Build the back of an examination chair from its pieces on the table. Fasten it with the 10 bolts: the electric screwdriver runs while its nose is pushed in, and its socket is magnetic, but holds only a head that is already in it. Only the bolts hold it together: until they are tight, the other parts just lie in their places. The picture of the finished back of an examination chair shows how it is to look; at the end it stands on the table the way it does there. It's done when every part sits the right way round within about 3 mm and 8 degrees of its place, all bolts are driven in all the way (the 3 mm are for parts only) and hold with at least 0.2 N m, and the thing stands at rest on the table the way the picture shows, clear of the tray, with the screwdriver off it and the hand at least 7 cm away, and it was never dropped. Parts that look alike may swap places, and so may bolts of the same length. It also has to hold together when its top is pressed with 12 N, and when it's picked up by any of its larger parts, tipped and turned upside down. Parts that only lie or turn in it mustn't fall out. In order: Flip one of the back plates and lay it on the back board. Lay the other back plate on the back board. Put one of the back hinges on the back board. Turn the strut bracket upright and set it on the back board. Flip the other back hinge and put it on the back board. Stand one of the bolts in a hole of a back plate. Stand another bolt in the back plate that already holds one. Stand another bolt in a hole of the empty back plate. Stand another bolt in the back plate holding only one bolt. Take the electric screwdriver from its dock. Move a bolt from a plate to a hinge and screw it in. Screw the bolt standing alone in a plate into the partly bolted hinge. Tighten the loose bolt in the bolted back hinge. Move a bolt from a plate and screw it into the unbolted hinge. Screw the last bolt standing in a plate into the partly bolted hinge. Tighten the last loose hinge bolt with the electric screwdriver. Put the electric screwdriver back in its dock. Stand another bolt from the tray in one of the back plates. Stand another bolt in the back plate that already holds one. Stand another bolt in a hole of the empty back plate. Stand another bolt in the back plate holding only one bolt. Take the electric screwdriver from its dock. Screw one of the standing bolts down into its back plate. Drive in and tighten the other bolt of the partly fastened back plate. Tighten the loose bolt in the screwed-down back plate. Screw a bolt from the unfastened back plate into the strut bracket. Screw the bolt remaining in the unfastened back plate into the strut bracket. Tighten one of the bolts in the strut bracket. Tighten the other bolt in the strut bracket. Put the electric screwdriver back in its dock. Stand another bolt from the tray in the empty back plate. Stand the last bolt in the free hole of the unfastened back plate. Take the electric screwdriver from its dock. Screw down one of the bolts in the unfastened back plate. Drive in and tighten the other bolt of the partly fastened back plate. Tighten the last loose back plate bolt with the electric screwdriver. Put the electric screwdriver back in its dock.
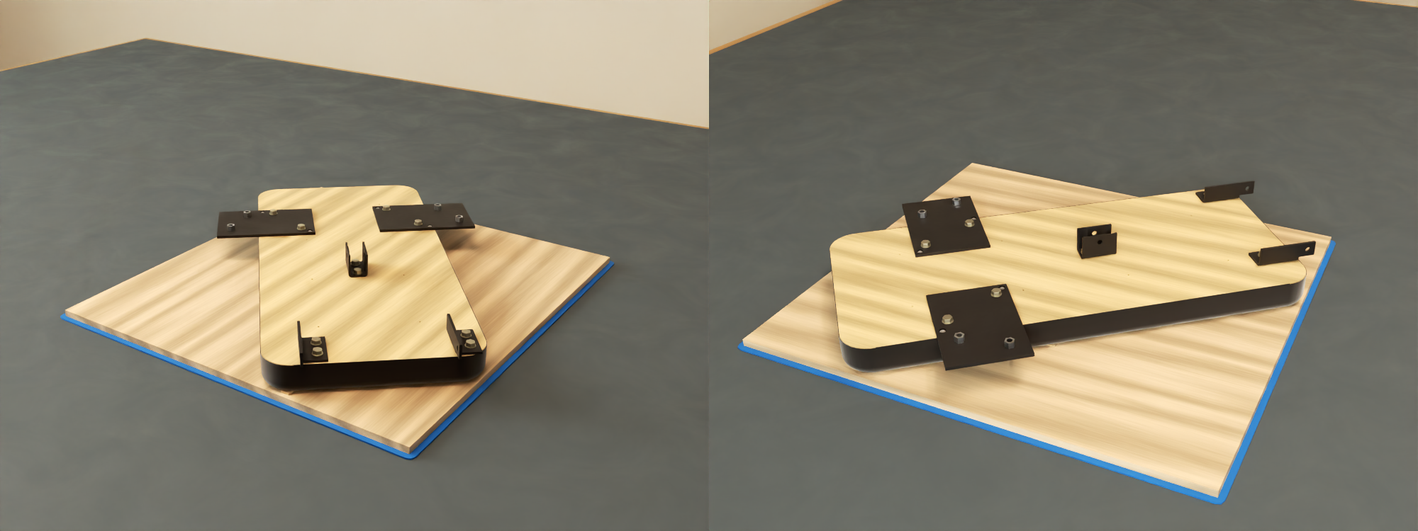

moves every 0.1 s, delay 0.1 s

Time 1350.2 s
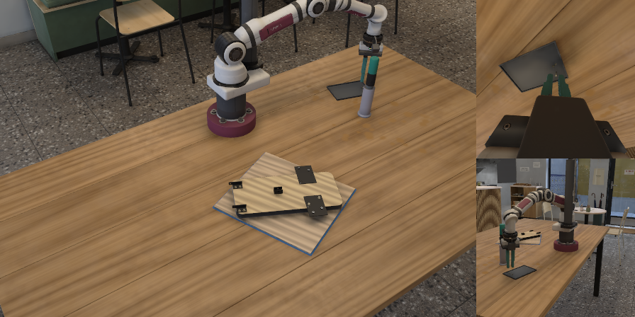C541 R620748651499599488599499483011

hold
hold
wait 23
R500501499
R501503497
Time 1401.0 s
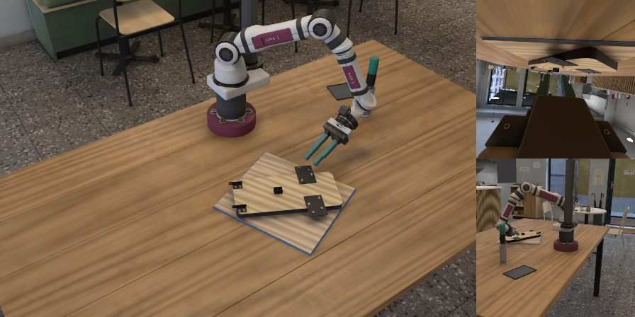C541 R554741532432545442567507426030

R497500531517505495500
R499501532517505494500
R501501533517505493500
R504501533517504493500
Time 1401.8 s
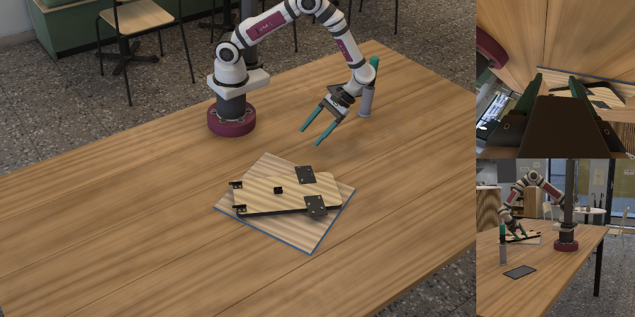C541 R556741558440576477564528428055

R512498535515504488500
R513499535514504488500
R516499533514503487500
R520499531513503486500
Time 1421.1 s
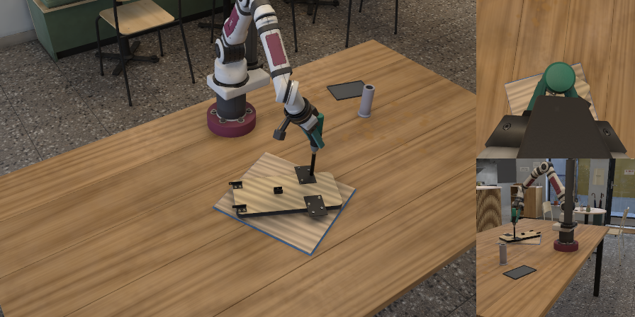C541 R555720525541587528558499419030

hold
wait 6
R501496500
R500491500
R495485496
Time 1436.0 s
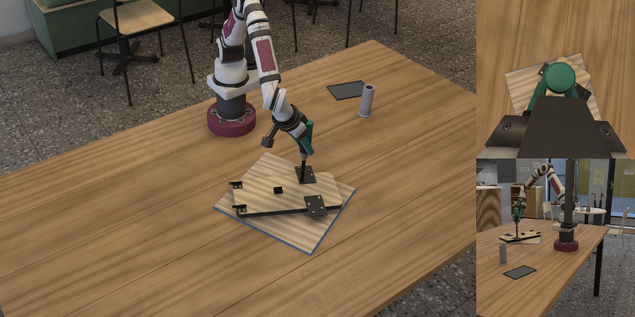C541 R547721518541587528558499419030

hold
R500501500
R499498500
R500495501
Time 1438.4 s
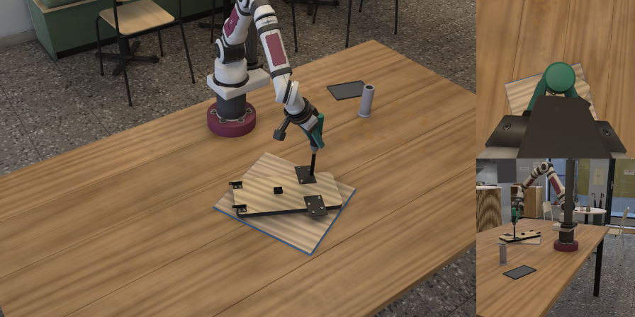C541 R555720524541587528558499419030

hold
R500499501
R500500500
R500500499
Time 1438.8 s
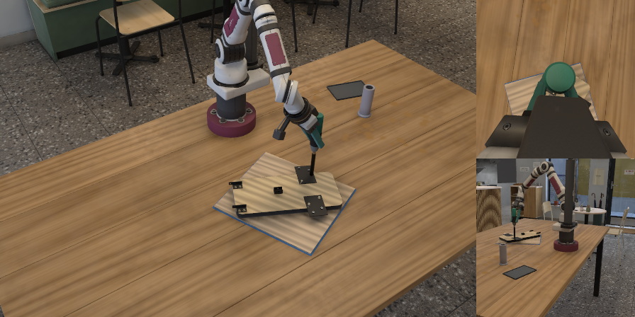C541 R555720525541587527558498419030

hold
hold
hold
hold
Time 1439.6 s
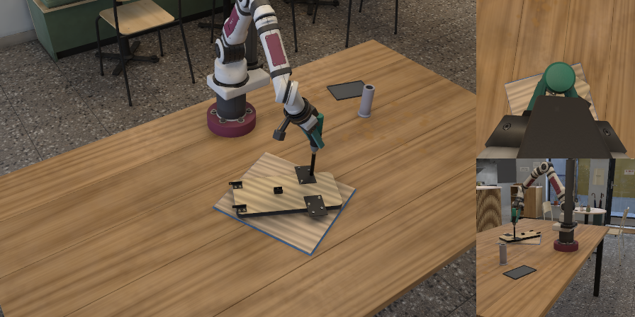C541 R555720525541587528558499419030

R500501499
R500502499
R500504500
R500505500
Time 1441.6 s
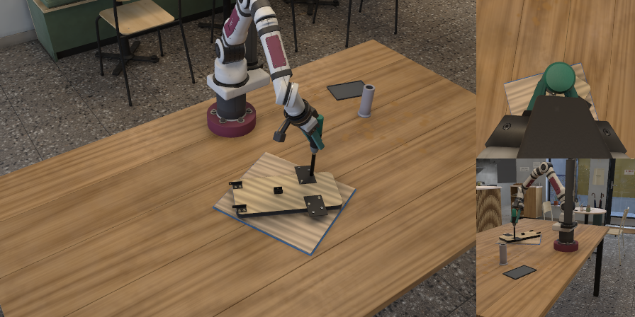C541 R555722525541587528559499419030

hold
hold
hold
hold
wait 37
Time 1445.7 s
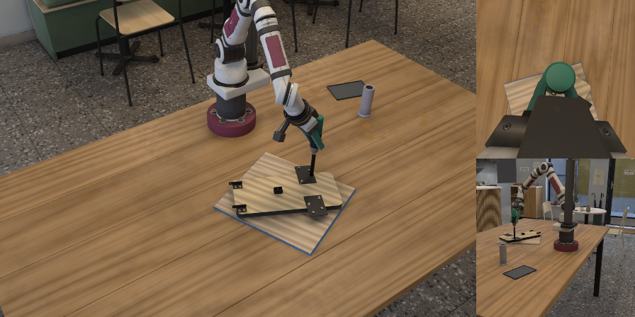C541 R555722524541587528558499419030

hold
hold
hold
hold
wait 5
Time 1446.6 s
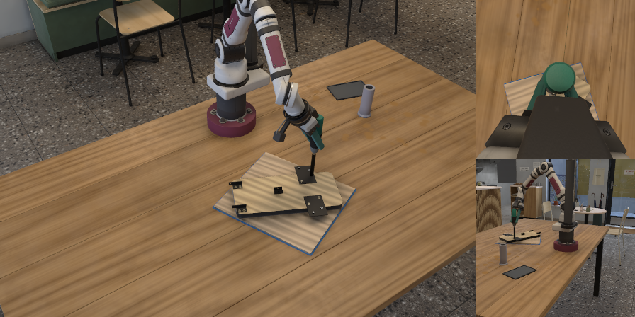C541 R555722524541587528558499419030

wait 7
R500501500
R500497500
R502493501
R510488506499500501500
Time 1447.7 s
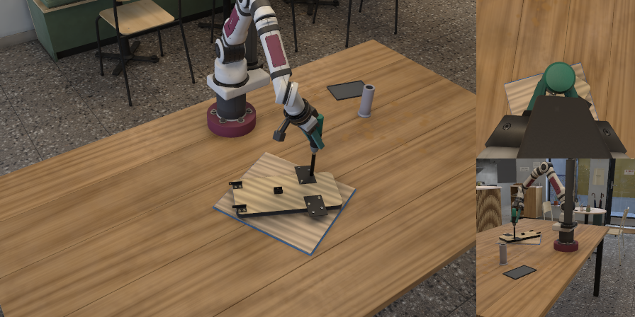C541 R555721525541587528558499419030

R520483512499499502500
R530485518499499503500
R537487523499500502500
R539487528499500502500
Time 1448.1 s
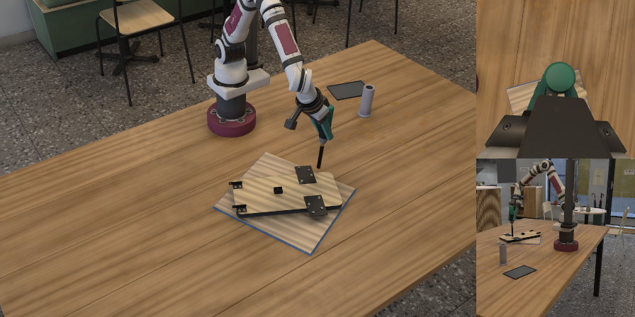C541 R561716528538589527559499419030

R538487531499500501500
R536489533499500500500
R535490535500500500500
R536489537500500500500
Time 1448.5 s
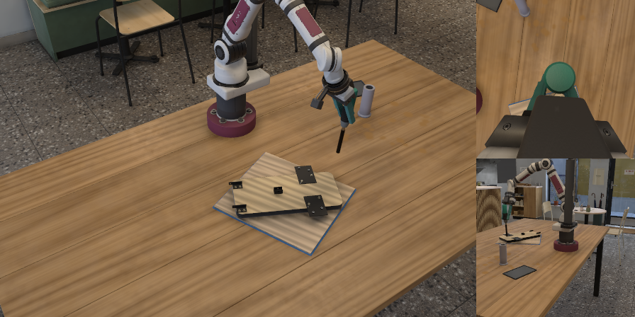C541 R578711541534591524559499419030

R536489538
R534488542500500499500
R531487544500500498500
R526486544
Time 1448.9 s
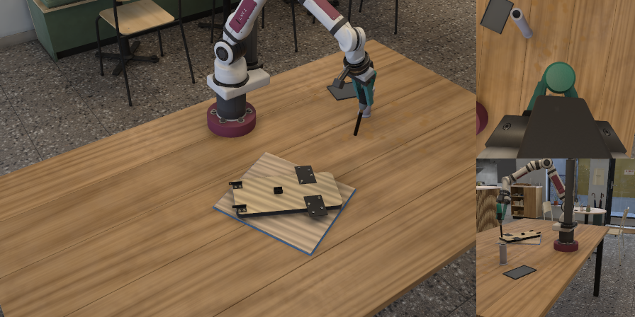C541 R596706559533591523559499419030

R521486544501500498500
R519487544501500497500
R519487547502500497500
R517487549503500497500
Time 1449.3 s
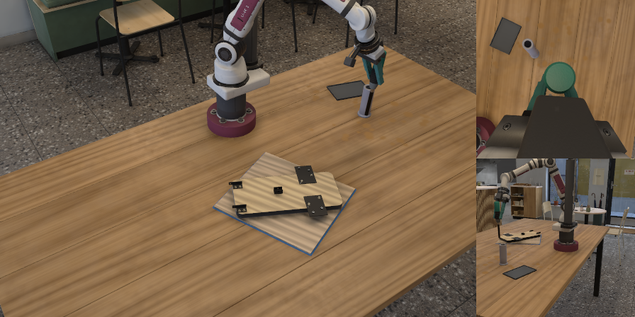C541 R606700579536591522559497419030

R514487549503500497500
R510487548503500497500
R507489544503499498500
R504494537503499498500
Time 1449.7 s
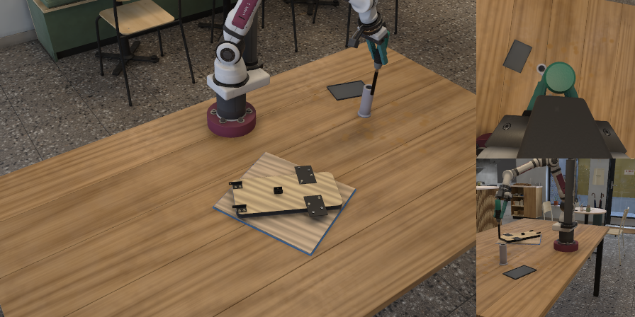C541 R612695600539589524558497419030

R502499528503499498500
R501504516
R500507507501500500500
R500504502
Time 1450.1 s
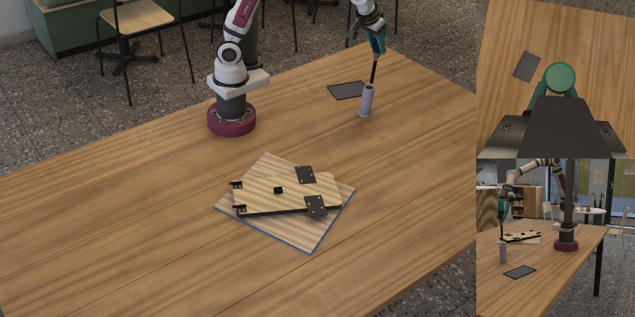C541 R613695612541587527559498419030

hold
hold
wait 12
R500502500
R500506500
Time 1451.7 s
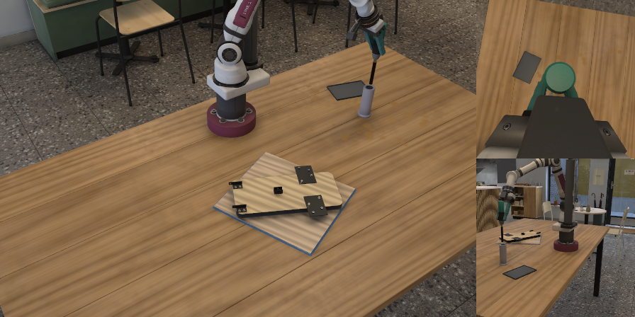C541 R613696613541587528559498419030

R499510500
R498512499
R499512500
R500512501
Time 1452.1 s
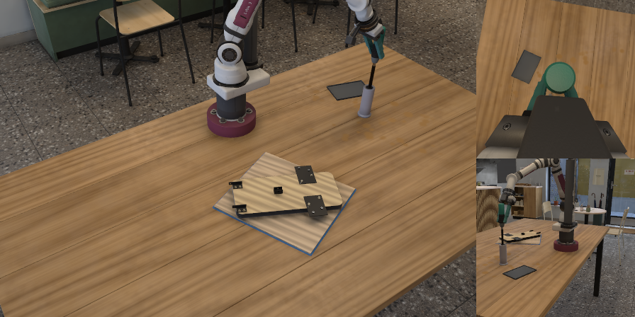C541 R613700613541587528559498419030

R500515501
R499518500
R499524501
R500528501
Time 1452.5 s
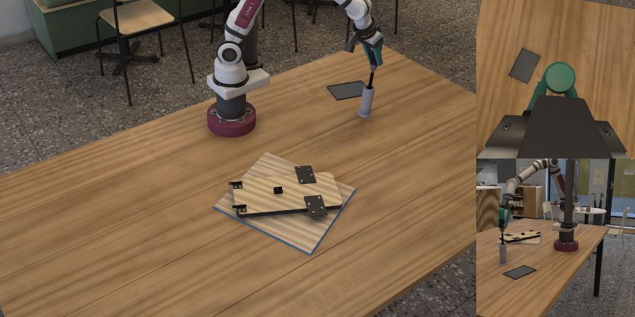C541 R613707613541587528559498419030

R500529500
R499528499
R499523499
R499518500
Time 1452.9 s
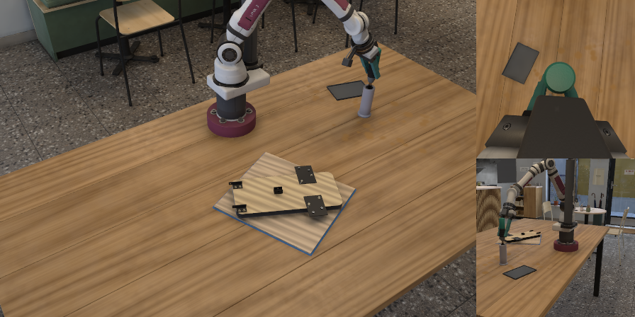C541 R613720613541587528559498419030

R499512500
R500508501
hold
R499501501
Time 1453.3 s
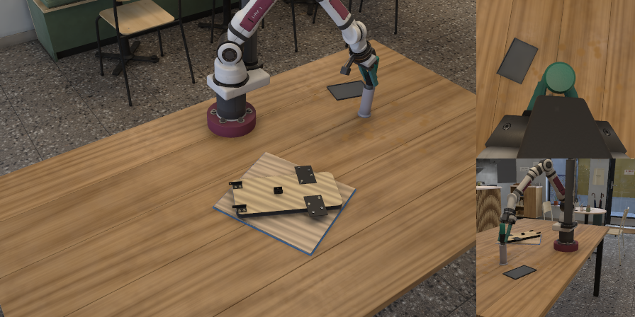C541 R613727613541587528559498419030

R499500501501500500500
hold
hold
hold
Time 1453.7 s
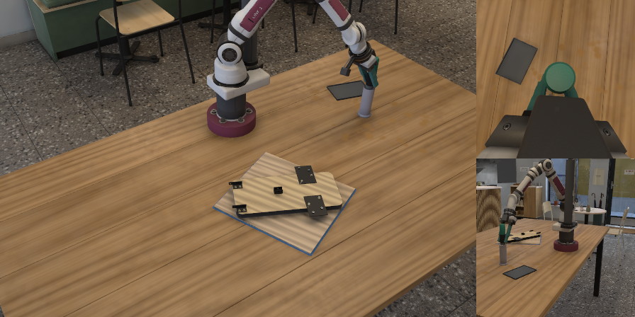C541 R613727613541587528559498419030

hold
R499500501501500501525
R499501501
hold
R500500501500500500500
hold
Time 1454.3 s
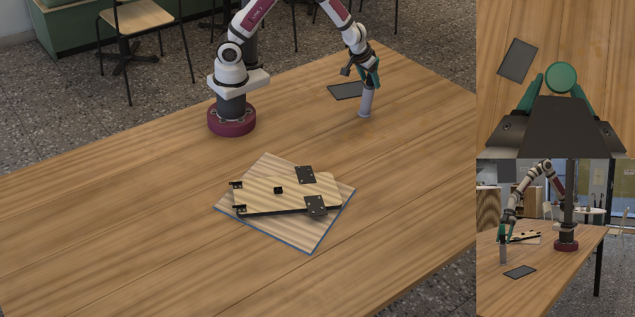C541 R613727613541587528559499419051

hold
hold
R498499498
R495499496
R490498492
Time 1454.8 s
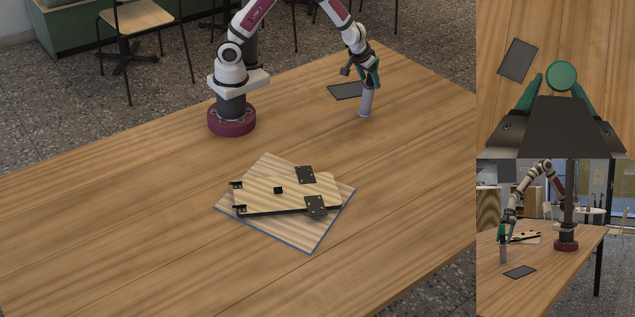C541 R612727613541587528559498419055

R484497488
R478495484
R474494480
R474494481499500500500
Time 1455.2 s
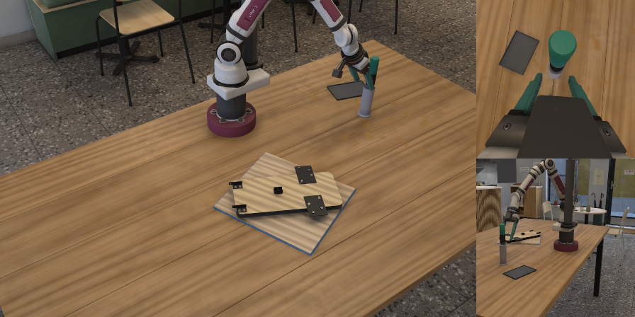C541 R604725607541587528559498419055

R478495484
R484496489
R488497492
R493498495
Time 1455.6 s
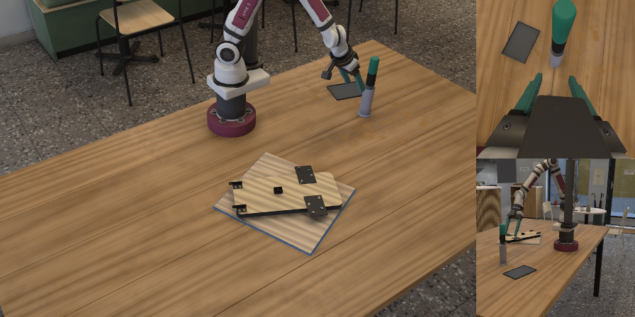C541 R596722601542586528558498419055

hold
hold
hold
hold
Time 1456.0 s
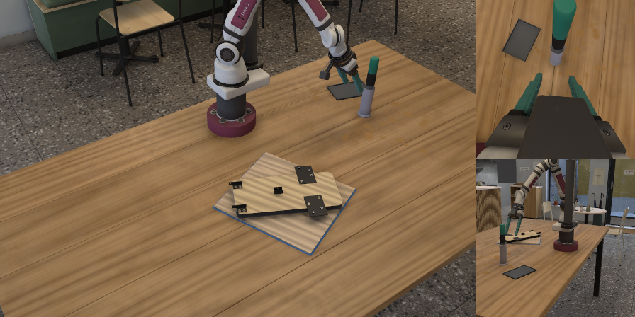C541 R595722600541587528559498419055

hold
hold
hold
hold
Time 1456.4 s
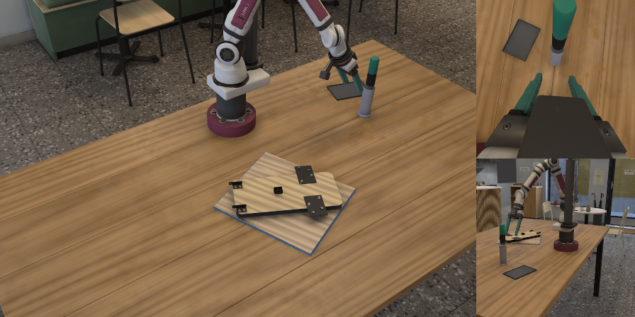C541 R595722600541587528559498419055

hold
hold
hold
hold
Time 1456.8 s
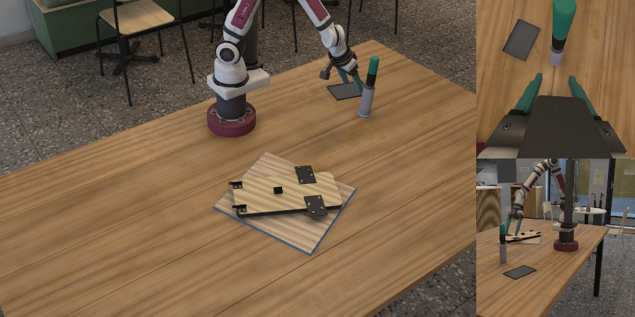C541 R595722600541587527559498419055

done
